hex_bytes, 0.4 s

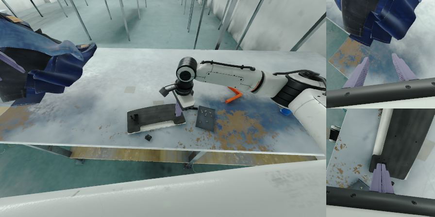R 77 469 311, 0 100 0, -31 0 95, 0. L -634 274 381, -31 88 35, 74 -1 67, 66. Base. Head -6 54. Camera 531, 0 81 59, 100 0 0

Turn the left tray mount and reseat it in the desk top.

85A8067C9811806DE2FF08008008008008008007C7800800800800800
